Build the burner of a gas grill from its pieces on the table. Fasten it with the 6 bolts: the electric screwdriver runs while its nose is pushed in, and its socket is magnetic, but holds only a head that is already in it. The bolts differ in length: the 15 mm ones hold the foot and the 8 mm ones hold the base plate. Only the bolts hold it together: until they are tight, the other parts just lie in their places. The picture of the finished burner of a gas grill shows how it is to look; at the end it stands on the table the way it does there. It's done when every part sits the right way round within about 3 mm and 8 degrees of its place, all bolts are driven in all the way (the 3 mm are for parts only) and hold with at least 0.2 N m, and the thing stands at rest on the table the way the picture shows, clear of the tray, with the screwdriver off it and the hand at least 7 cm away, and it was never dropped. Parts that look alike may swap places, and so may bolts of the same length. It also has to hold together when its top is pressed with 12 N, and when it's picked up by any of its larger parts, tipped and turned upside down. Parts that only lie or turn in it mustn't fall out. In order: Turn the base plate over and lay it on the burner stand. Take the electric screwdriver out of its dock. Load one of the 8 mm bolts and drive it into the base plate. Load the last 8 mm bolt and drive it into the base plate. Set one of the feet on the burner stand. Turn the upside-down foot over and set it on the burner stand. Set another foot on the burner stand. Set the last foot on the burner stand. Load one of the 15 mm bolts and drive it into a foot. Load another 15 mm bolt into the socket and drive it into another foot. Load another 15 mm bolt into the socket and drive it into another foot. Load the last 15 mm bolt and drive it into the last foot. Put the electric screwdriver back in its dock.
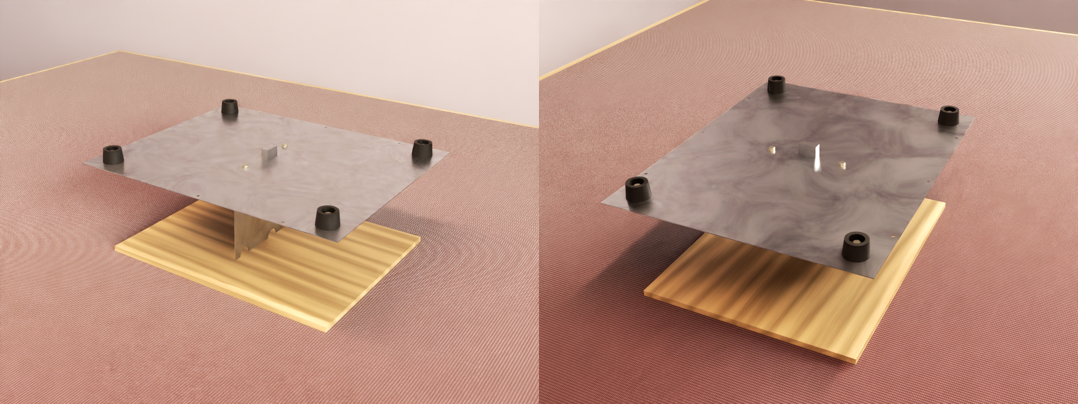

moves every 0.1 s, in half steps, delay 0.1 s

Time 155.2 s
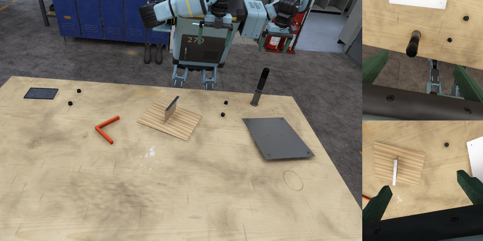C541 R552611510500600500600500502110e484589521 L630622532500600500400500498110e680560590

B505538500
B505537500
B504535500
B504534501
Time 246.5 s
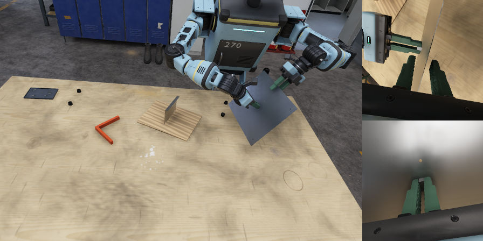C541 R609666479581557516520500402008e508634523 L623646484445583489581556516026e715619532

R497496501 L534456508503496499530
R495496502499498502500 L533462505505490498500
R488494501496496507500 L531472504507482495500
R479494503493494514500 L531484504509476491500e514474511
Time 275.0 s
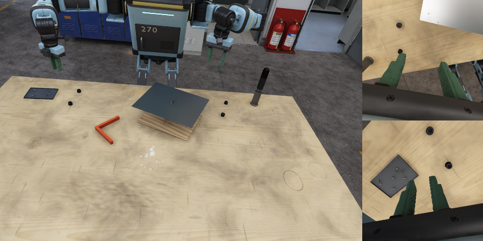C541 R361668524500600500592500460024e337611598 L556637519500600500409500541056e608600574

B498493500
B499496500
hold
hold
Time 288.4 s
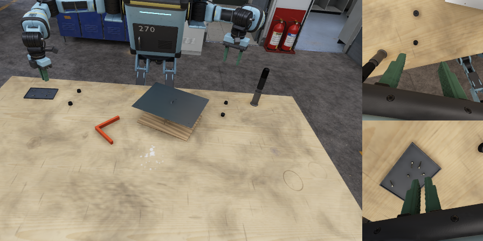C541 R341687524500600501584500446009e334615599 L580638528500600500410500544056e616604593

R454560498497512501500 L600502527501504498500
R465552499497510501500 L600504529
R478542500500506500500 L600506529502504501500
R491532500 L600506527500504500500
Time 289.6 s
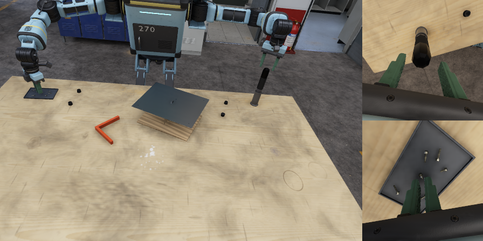C541 R329705524500600500578500438009e336620595 L631650542499600501413499550056e623609617

L500558500
L500546500
L500532500
L500518500
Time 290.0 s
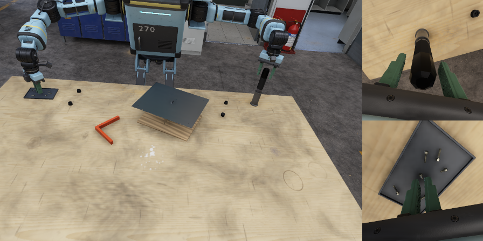C541 R329706524500600500578500438009e336620595 L631663542499600501413499550056e623611618

L500508500
hold
hold
hold
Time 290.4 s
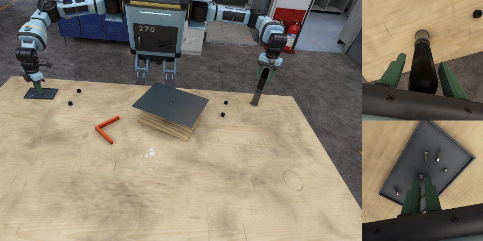C541 R329706524500600500578500438009e336620595 L631665542499600501413499550056e623611618

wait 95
L500502500
R500502500500498500500 L500508500
R500502500500496500500 L500508500501502498500
L498506499501502498460
R501502498 L498504499500500500460
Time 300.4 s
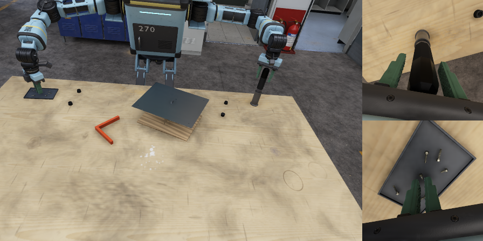C541 R329706524500600500579500439009e336620595 L631666542500600501413499550056e623611618

R500506500 L500502500500500500460
R500508500 L500500500500500500466
R500508500
R500508500
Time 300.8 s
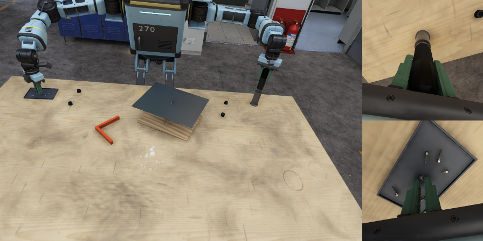C541 R329707524500600501579500439009e336620594 L631667541500600501414500550033e623611618

hold
R500504500
hold
hold
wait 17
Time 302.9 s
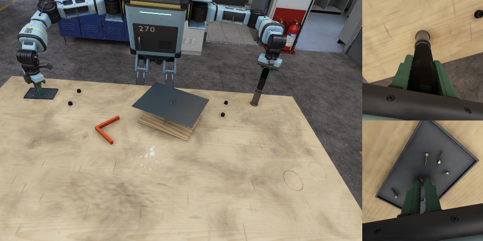C541 R329708524500600500579500439009e336621594 L631667541500600501414500550033e623611618

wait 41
R500502500500498500491
hold
R500502500500500500500
hold
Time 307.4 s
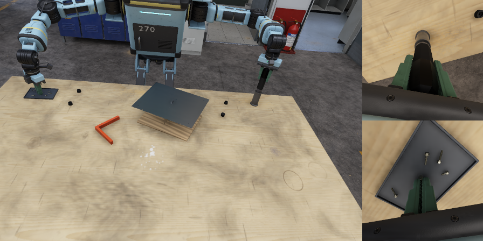C541 R329708524500600500580500440002e336621594 L631667541500600501414500550033e623611618

hold
hold
hold
hold
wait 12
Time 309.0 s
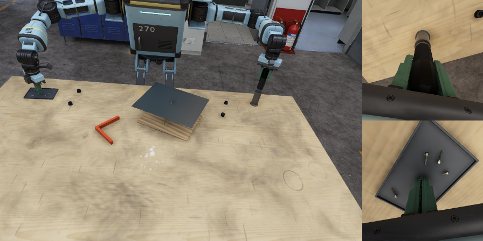C541 R329708524500600500580500439002e336621594 L631667541500600501414500550033e623611618

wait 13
R500498500 L500494500
R500490500 L499484502
R507480499501502498500 L500466500
R520474501503506495500 L500446500
R539470501505512489500 L499432497
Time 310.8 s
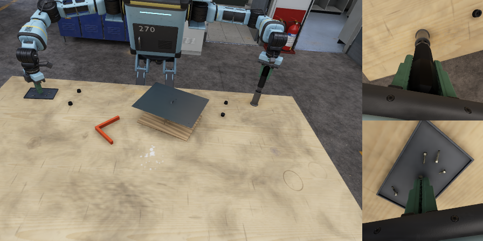C541 R331705524501600501579500439002e336620595 L631662542500600501414499550033e623611618

R555468502507516486500 L499426497
R571468501509520482500 L498424499
R582470500511524478500 L494426499
R589472499512526479500 L483434498499502502500
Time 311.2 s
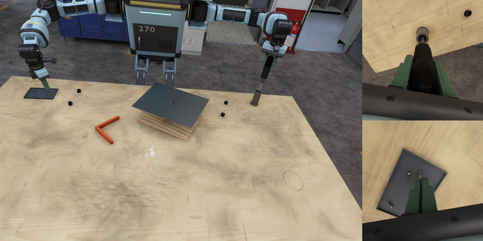C541 R344698524513599505570495428002e335619595 L631647542500600501413499550033e623609616

R589474499513526478500 L468446498
R591474500511526477500 L448462497498504504500
R590472502511526477500 L430474497497506505500
R590472502511526477500e502494492 L419482496498506508500
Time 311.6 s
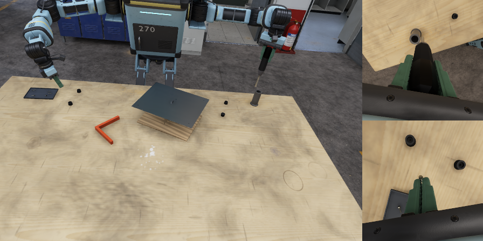C541 R363692524530595510553492416002e336619593 L623637541498600500415498552033e622608614

R590470502511526477500 L411488495498508508500
R593470501511526478500 L408492493498508508500e498494486
R593472501511526478500 L407492495498506508500
R593472501511526477500 L407492495498506508500
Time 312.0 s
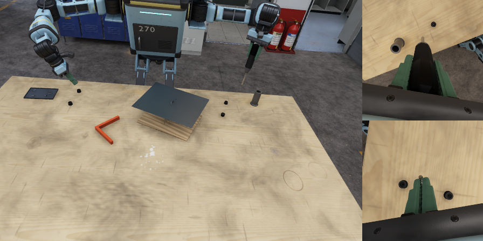C541 R383686524547588510534492406002e337618591 L604634540493600499418495557033e622608612

R590474502511526477500 L410492494498508508500
R589470499510526476500 L410490494498508508500
R589470501511524478500 L410492494498508508500e492492467
R578474500510522480500 L408492493498508508500
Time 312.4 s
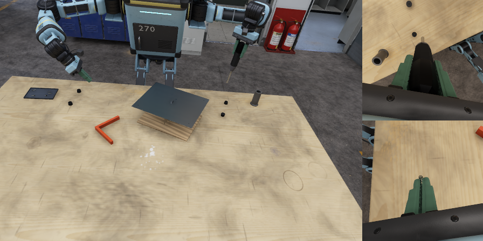C541 R403680525562578506514496401002e337619590 L584633538487599498421491561033e621607606

R563480499508518484500 L410492494498506508500
R543488503505512489500 L408494493498506508500
R526488502502508492500 L410490494496508507500e483492454
R511496501 L410492494496508507500
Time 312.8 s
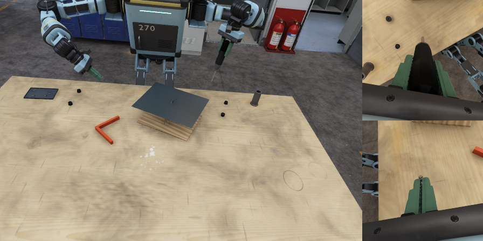C541 R415676525570571502503501400002e338619588 L564632537482598497425488565033e618607597

R503500499 L410492494498508508500
L410492494499506506500e473490445
L409492491498506508500
L410492494496508507500
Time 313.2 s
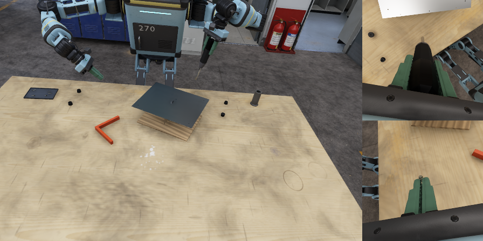C541 R416676525571570502501501400002e338620588 L545631535477597497429485569033e613605586

L410490494496508507500
L410494494498508508500e460490445
Re500496500 L408494493498506508500
L410494494498506508500e450494447
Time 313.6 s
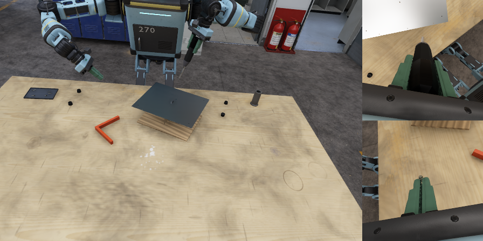C541 R416676525571570502501501400002e338621589 L525631534472596497434483574033e605603573

L409490491496508509500
L411502490499508506500
L410492489498506508500
L406492492498506508500e440492455
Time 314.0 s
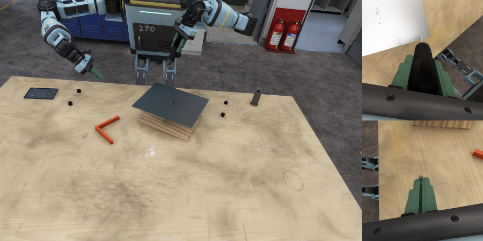C541 R416676525571570502501501400002e338619588 L505629532467594497439481577033e593602562

L409496491498508508500
L411496490496508507500
L410494492496506507500
L410494492498506508500e433494469
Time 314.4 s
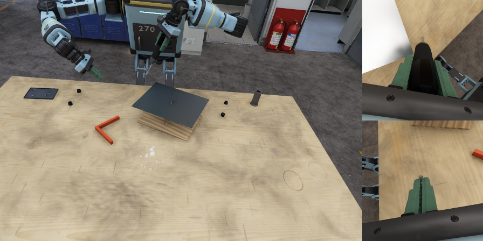C541 R416675525571570502501501400002e338620588 L485629530462592498445479581033e579601552

L409496491497508510500
L409496491496508509500
L409496491498508508500
L411494490498506508500e426494482
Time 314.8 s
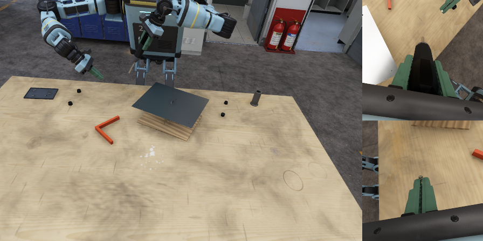C541 R416676525571570502501501400002e338620588 L465628528456590499450477584033e564601546

L412496488496506507500
L422500491496506507500
R500496500 L435502493
L455512496498502504500
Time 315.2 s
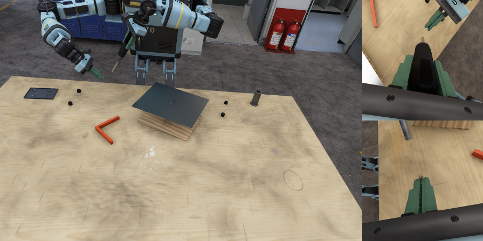C541 R416675525571570502501501400002e338620589 L446629525452588500455476586033e545601542

L470514497498502504500
L486510497
L493506501
hold
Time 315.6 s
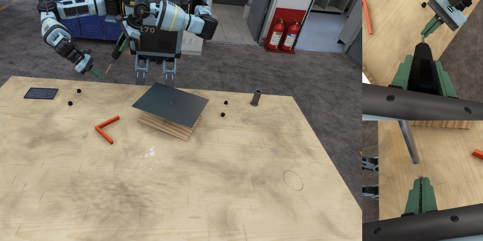C541 R416675525571570502501501400002e338620589 L441632525451587499456476587033e541603542

hold
hold
hold
hold
hold
hold
hold
hold
hold
hold
L500498500
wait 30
L497504501
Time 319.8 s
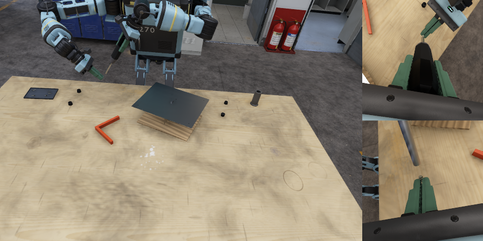C541 R416675525571570502501501400002e338620589 L441632525451587499456476587033e541603542

L490510502
L488512501e493502501
L491512500
L495510502
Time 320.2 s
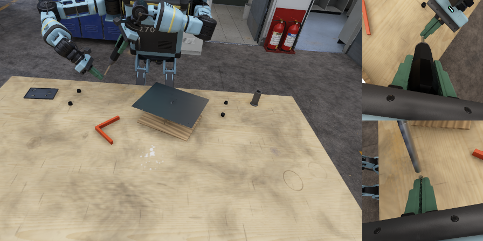C541 R416675525571570502501501400002e338620589 L439634525451587499456476587033e540604542

R499500502 L496510503
L496500500
R500498500 L498500499
L498500499
